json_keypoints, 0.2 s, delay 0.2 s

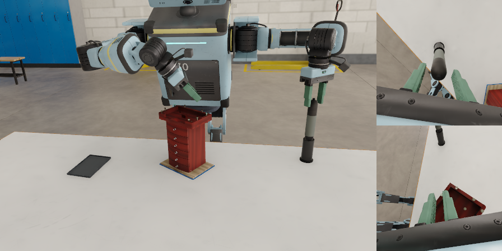R 464 93 263, -22 61 -76, 96 29 -4, 15. L 380 489 229, 1 -1 -100, 64 -76 1, 52. Base. Camera 1450 275 575, -90 -20 -38, -20 98 -4
{"right": {"points": [490.3, 20.5, 354.7, 447.2, 88.3, 263.8, 480.7, 98.6, 262.4]}, "left": {"points": [379.5, 489.4, 348.7, 403.6, 461.0, 229.0, 357.0, 516.2, 228.4]}, "base": [0.0, 0.0, 0.000]}

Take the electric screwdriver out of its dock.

{"right": {"points": [490.3, 20.4, 354.7, 447.2, 88.2, 263.8, 480.7, 98.5, 262.4]}, "left": {"points": [377.9, 489.1, 310.8, 402.2, 460.7, 191.2, 355.7, 516.0, 190.4]}, "base": [0.2, -0.1, 0.000]}
